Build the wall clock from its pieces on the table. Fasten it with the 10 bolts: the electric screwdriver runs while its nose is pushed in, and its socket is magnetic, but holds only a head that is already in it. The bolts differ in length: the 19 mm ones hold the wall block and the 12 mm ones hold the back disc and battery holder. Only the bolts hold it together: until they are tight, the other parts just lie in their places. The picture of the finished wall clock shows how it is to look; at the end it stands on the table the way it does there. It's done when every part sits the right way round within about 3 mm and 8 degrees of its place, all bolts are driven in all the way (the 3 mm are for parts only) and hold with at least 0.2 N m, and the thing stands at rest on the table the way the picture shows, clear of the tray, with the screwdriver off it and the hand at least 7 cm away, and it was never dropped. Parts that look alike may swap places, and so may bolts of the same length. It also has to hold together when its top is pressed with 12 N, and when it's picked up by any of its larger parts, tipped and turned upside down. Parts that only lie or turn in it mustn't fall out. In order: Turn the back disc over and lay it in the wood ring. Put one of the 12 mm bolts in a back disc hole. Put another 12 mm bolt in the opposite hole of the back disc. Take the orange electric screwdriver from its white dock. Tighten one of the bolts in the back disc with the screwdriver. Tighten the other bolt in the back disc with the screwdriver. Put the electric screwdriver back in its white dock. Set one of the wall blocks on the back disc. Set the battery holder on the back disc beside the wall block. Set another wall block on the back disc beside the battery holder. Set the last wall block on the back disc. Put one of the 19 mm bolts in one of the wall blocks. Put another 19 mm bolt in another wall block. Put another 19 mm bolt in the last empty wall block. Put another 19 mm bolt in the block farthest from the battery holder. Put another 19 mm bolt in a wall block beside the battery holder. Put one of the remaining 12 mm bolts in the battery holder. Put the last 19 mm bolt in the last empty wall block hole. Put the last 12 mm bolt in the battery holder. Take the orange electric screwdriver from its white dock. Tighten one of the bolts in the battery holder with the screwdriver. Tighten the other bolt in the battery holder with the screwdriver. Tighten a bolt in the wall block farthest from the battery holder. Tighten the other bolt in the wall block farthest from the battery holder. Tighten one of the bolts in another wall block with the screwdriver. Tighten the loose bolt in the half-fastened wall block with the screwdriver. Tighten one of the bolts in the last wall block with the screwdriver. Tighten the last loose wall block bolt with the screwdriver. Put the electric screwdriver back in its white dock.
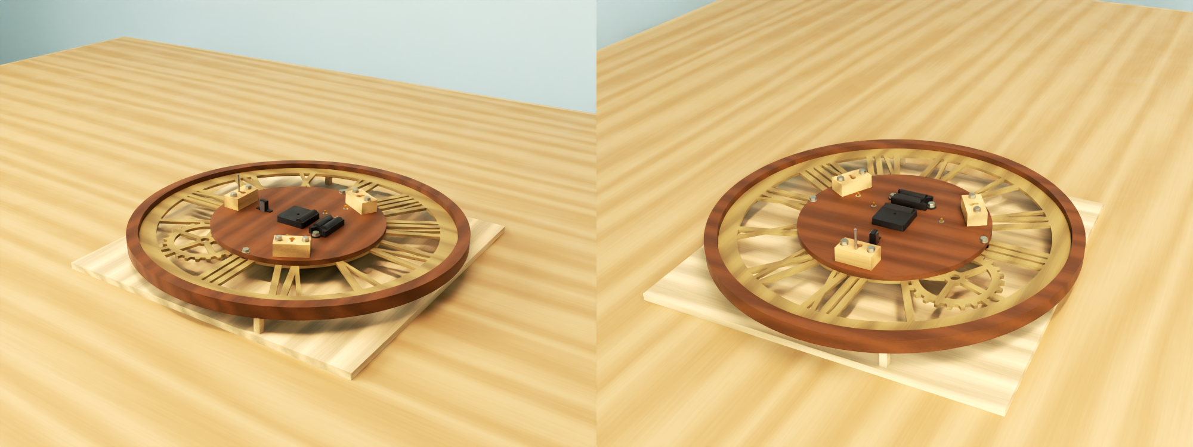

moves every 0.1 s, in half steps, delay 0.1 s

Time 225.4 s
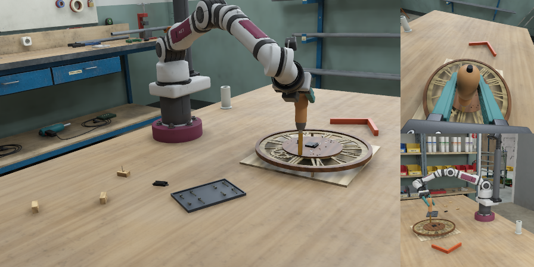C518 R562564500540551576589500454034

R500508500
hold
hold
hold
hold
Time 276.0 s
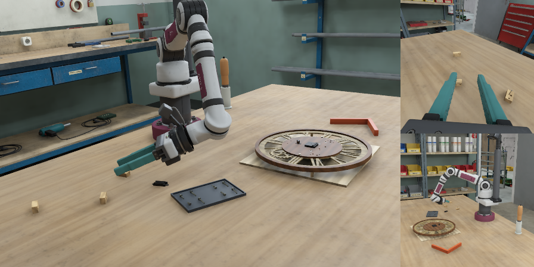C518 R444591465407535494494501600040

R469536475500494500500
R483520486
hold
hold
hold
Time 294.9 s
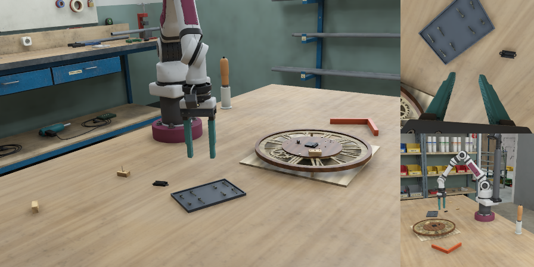C518 R493593481501600499403501526045

R407536484488504506500
R416538486488504506500
R426536489489504504500
R447528493492502504500
R467518494495502503500
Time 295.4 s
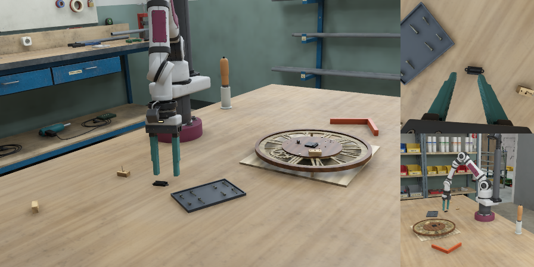C518 R472602478498599489404502529041

R484510497
hold
hold
hold
hold
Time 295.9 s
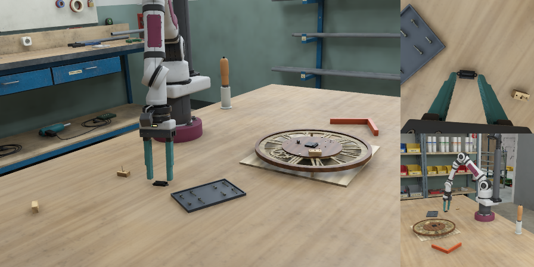C518 R469604478497599487404501530041

hold
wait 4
R500504500
R500514497
R500518497
hold
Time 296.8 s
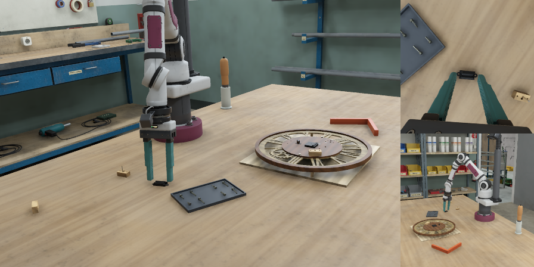C518 R469605477497599487404501530041

R500502500
hold
hold
R500500500500500500460
hold
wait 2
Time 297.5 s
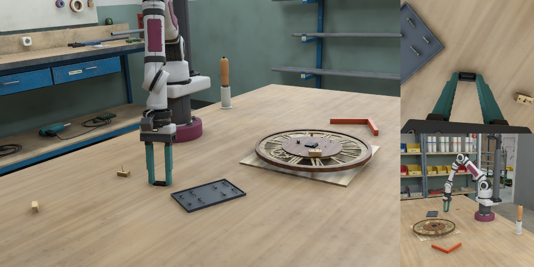C518 R469606477497599487404501530031

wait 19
R502496501
R506482502500504500500
R517468504500510500500
R539462509500520500500
R557464512500530500500
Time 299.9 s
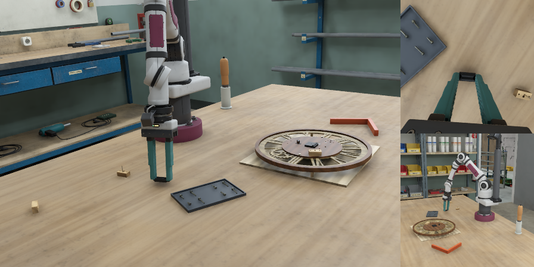C518 R470603478496599487406501533031

R569466517500536500500
R572470519501538498500
R573476521501538498500
R575480519501538498500
R575480519501538498500
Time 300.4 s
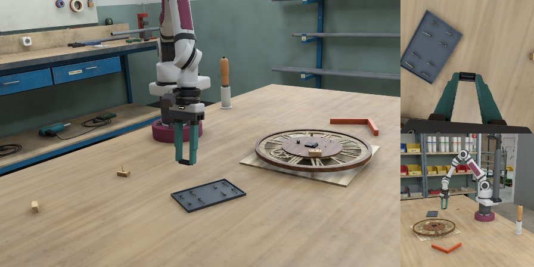C518 R487594482492599488420500560031

R575482519501538498500
R576484517501538498500
R575486519501538498500
R575486519500536497500
R576486520500536497500
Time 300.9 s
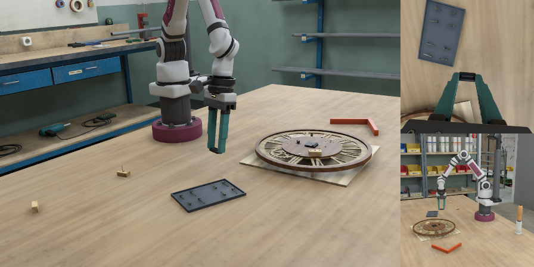C518 R506590487488599492445500584031

R576488520501538498500
R575490519503538497500
R573492518503538497500
R576494517501538498500
R577498519501538498500
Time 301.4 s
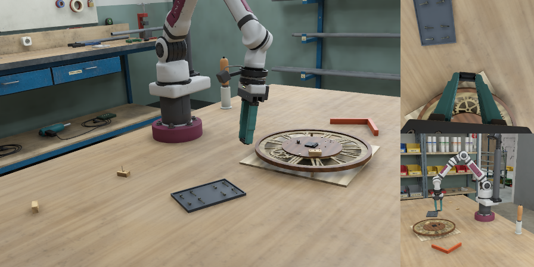C518 R525586492486599496476500597031

R577500519500538497500
R577502519500538497500
R575506519501538498500
R575506519501538498500
R574508516500538497500
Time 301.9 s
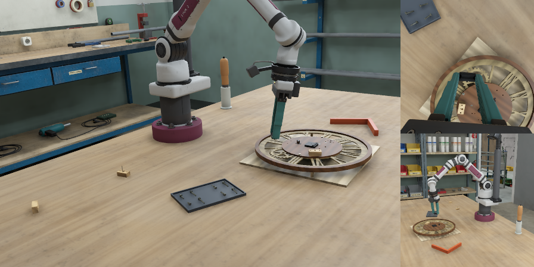C518 R545586496485599501510500600031

R574510516500538497500
R576514517500538497500
R579516520500538497500
R579518520501536498500
R570522518501534498500
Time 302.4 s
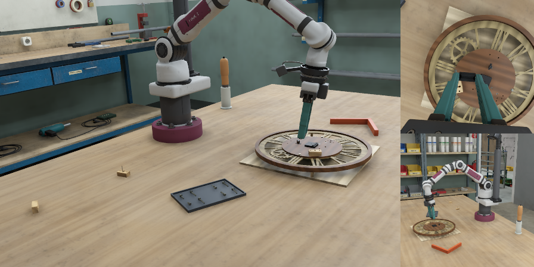C518 R564589501486599505543501590031

R560526515500530497500
R539530509500520497500
R520528504500510497500
R507518501
hold
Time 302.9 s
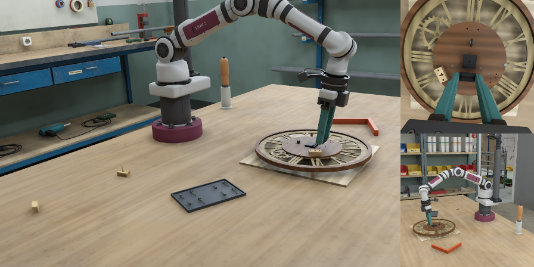C518 R577595504488599508561501579031

hold
hold
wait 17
R500504497
R500508497
R500510497
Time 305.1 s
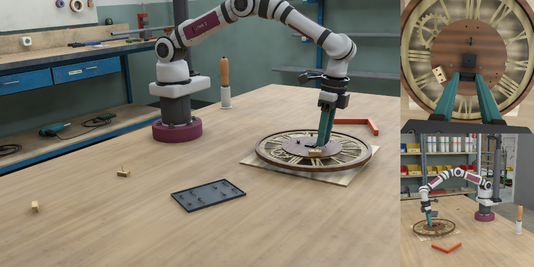C518 R577596504489599508561500579031

R500510500
R500510500
R500508500
R500508500
R500508500
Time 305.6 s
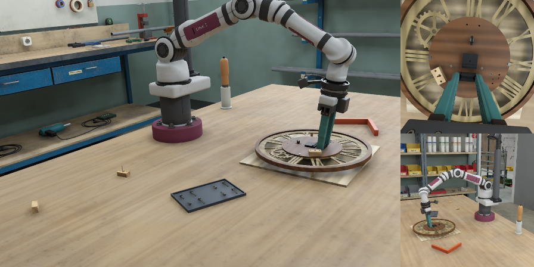C518 R577598504489599509561500579031

hold
R498506499
hold
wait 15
R498506499500500500514
R498506499500500500507
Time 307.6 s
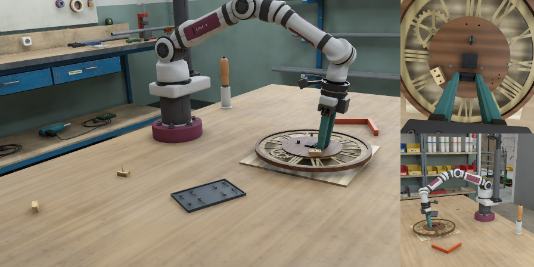C518 R577599504489599508561500579031

hold
hold
hold
hold
hold
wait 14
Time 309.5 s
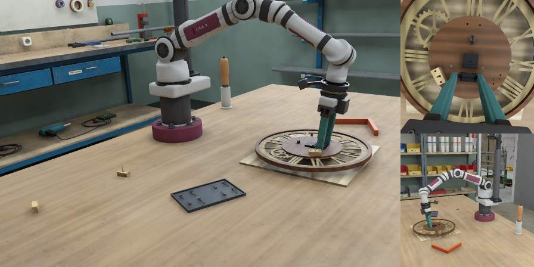C518 R577599504489599508561500579038

hold
hold
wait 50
R500502500
R497488500
R496470499
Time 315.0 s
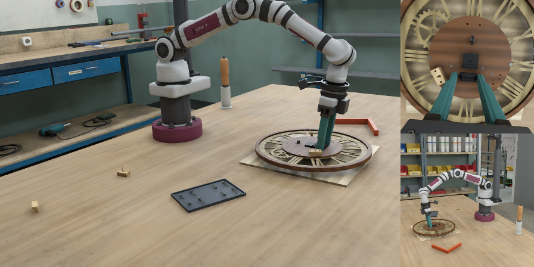C518 R577599504489599508561500579038

R475454493500502500500
R446452484500504500500
R424458480500506500500
R414468477500508500503
R408476474497510500500
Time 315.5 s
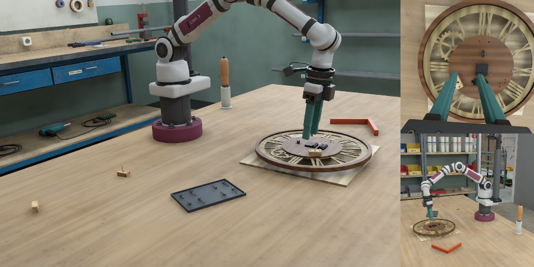C518 R565589501490599508564500577038

R405480472497510500497
R405482472499508502500
R406482470499508502493
R404482469499508502500
R401484469499508502500
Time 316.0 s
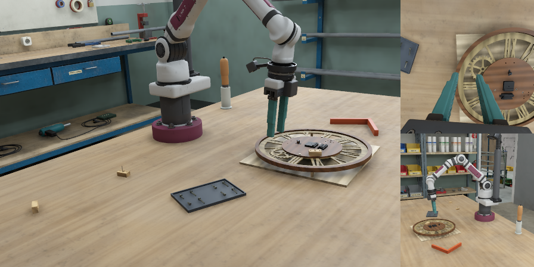C518 R541583493493599507570500571034

R400486471499510502500
R402488475499510502496
R402490475499508502500
R400492474499508502500
R400496474499508502500
